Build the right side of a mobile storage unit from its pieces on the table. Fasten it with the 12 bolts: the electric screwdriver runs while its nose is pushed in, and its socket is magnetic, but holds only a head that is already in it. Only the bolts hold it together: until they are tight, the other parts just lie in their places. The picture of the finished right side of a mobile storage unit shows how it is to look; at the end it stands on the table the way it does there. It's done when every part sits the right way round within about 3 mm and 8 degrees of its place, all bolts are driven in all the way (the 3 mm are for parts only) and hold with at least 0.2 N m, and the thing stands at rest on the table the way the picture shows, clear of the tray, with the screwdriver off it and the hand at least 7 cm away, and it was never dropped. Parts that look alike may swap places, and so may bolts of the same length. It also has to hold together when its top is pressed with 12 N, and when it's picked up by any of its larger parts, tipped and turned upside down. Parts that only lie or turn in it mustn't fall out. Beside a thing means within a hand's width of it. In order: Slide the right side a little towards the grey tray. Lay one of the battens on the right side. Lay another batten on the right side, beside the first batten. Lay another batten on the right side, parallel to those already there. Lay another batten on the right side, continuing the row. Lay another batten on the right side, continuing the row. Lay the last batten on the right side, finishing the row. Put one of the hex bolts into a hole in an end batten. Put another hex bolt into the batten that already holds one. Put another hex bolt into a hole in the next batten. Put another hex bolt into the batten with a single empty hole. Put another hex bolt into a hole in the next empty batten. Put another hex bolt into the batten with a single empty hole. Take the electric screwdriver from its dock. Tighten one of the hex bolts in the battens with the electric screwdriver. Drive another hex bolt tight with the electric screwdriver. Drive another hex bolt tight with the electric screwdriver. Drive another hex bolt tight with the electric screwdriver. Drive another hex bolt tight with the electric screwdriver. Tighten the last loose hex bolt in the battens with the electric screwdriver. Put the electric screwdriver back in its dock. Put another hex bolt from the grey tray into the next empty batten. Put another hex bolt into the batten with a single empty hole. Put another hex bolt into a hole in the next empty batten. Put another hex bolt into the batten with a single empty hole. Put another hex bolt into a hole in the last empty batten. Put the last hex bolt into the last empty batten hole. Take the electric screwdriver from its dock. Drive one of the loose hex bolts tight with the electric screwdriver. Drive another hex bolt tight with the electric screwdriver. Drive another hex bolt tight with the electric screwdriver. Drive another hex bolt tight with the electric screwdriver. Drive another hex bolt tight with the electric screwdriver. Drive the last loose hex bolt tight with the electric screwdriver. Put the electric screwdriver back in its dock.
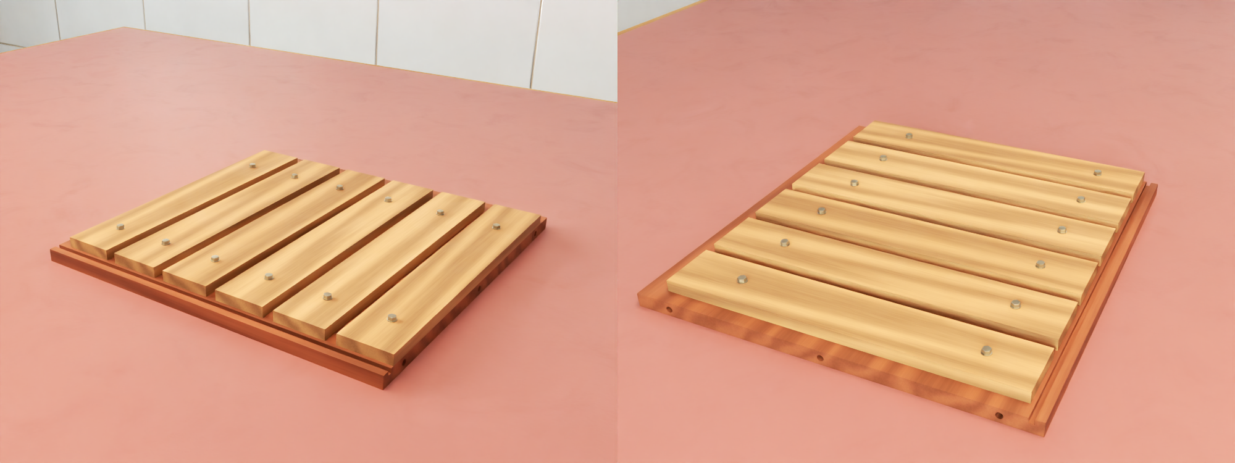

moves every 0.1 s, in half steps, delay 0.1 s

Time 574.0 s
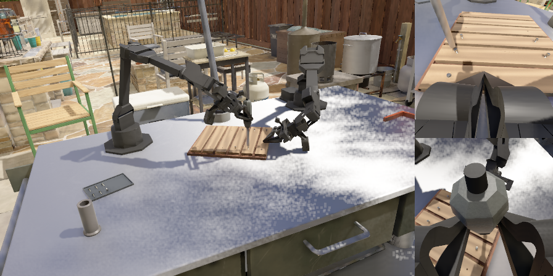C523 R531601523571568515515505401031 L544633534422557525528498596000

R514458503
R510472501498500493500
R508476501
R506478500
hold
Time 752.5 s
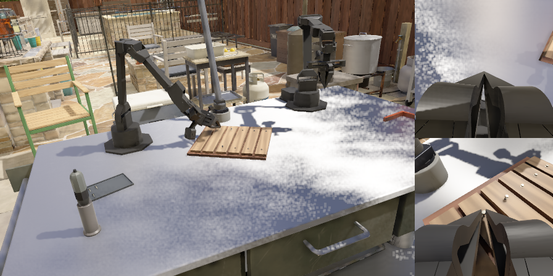C523 R504630575565565541553500415006 L616595576500600492400500505000

hold
R513488498
hold
hold
R515488499
hold
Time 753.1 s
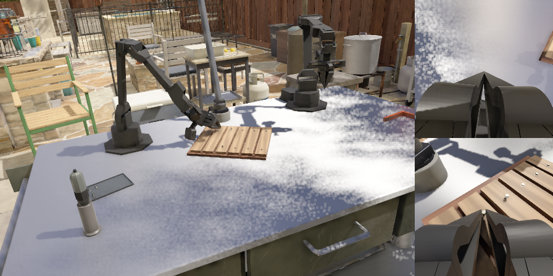C523 R504631575564565541554500416006 L616595576500600492400500505000

hold
hold
hold
hold
hold
R513486498
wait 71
R513486498500500494514
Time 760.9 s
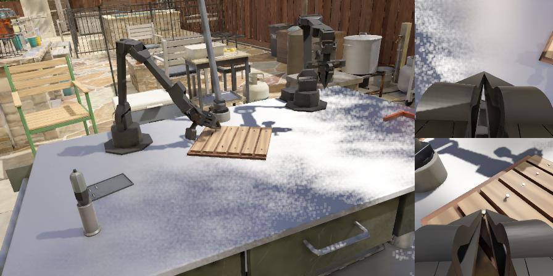C523 R504631575564565541554500416006 L616595576500600492400500505000

R513486498500500494507
hold
R511486498501500496500
R510484497
R510480497499500496500
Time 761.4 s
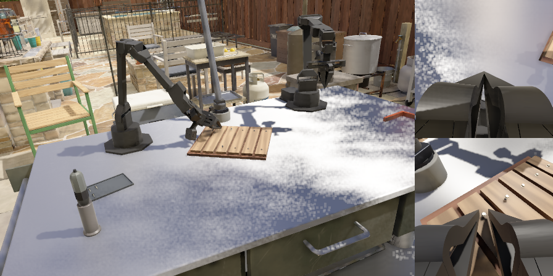C523 R504631575564565541554500416013 L616595576500600492400500505000

R505470493
R498458489499502496500
R488450479505510498500
R479450465513522505500
R467460450523536513500
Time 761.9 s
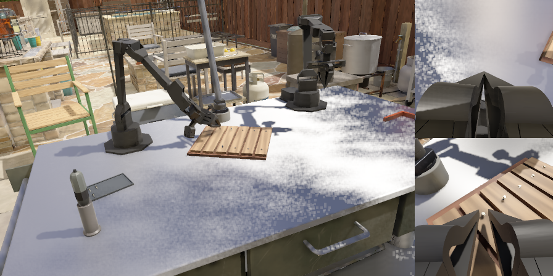C523 R503628573564565541552502415013 L616595576500600492400500505000

R460468433534552518500
R454474422539562520500
R452478415543568522500
R448482413546572521500
R448484413546574521500
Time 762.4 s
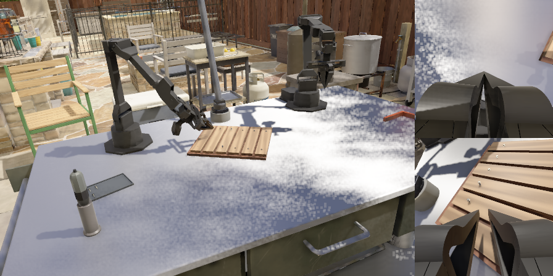C523 R494624560568566532514531406013 L616595576500600492400500505000

R446484413545574518500
R445484410543576515500
R444486408543576511500
R445486404543578509500
R447486400544578507500
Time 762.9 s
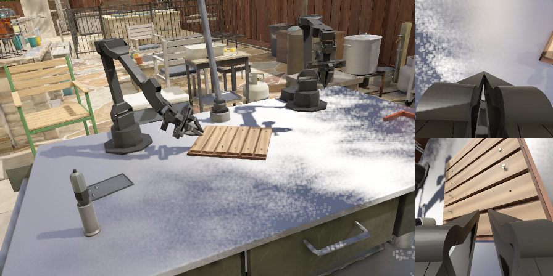C523 R483623542571568516462558428013 L616595576500600492400500505000

R450484391543578505500
R450484384540578502500
R444484382539578499500
R439482380537580498500
R430484381537580496500
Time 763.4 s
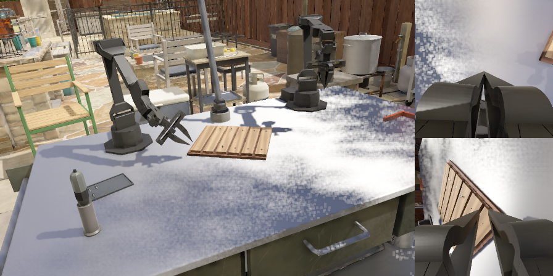C523 R472623522572570498432570480013 L616595576500600492400500505000

R422484385538580495500
R416486389536580494500
R410490396537582492500
R403494404536582489500
R396494410536582489500
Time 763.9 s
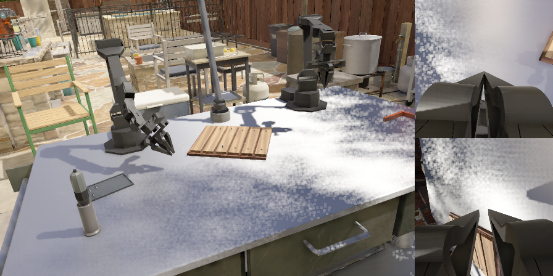C523 R457623504568571481436569534013 L616595576500600492400500505000

R390494416534582487500
R387494424535580485500
R384496431534580482500
R384496437532580482500
R384494446533580480500
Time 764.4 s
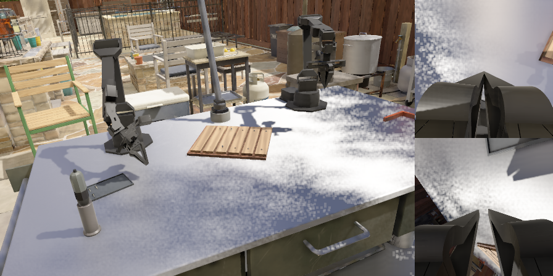C523 R433624489557574464481555581013 L616595576500600492400500505000

R385494454531580479500
R384496463531580477500
R386498470532580475500
R389498473531580473500
R392498474529578472500
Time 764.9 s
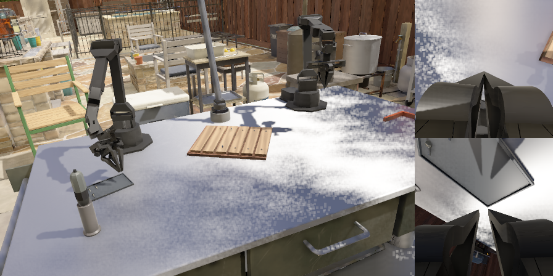C523 R411626483545577454537530588013 L616595576500600492400500505000

R398498472529578472500
R404500470527572473500
R415504470523564476500
R434510476517550483500
R456516486510532489500
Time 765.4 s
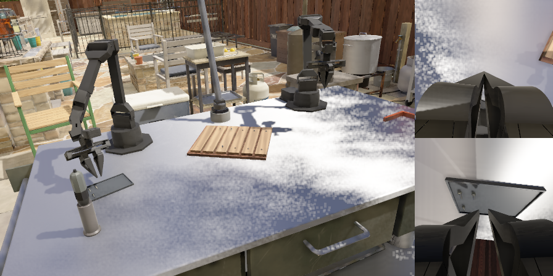C523 R393628479536579451580502561013 L616595576500600492400500505000

R477516494505518493500
R487510493
R494504494
hold
hold
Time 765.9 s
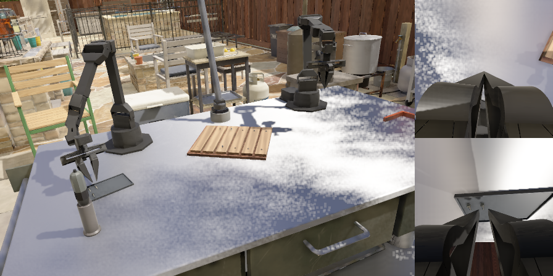C523 R390632479534580450585496552013 L616595576500600492400500505000

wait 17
R499496496497500501500
R501496492
R501498485497498503500
R502502484
R502506482495498502500
